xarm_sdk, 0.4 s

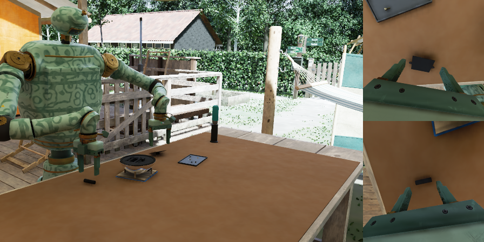R 406 -144 53, 0 0 -100, 97 24 0, 64. L 375 317 69, 0 0 -100, -31 -95 0, 88. Base. Camera 1446 -935 522, -59 78 -20, 80 60 3
right.set_servo_cartesian([406.4, -144.3, 53.3, -180.0, 0.3, 103.9])
right.set_gripper_position(494)
left.set_servo_cartesian([375.5, 316.8, 69.3, 179.8, -0.1, -17.8])
left.set_gripper_position(682)
base.move(0.0, 0.0, 0.0)

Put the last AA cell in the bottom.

right.set_servo_cartesian([406.0, -143.7, 49.9, -180.0, 0.3, 103.9])
right.set_gripper_position(517)
left.set_servo_cartesian([375.4, 316.7, 69.7, 179.8, -0.1, -17.7])
base.move(0.0, -0.1, 0.0)
